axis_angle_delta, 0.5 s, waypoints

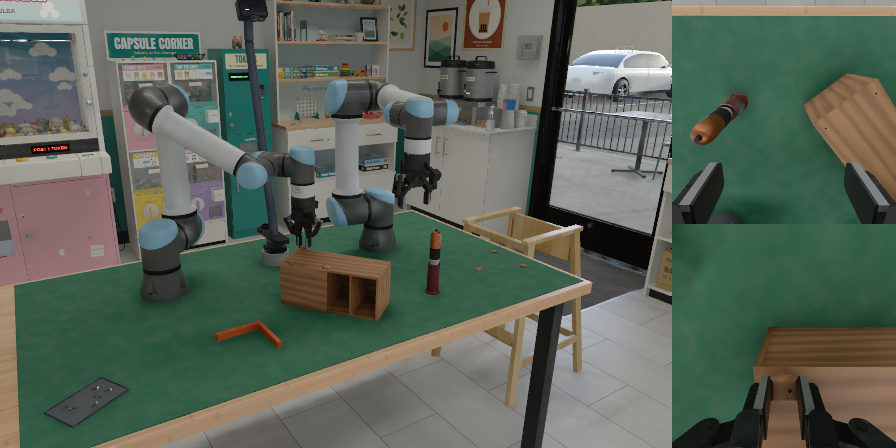R 268 -18 172, 0 0 -100, 79 62 0, 20. L 517 220 326, 0 -1 -100, 0 -100 1, 85. Camera 1676 -737 758, -81 48 -32, 51 86 0

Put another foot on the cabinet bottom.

right position: 0.1 -0.2 -0.7; gripper: 1.4
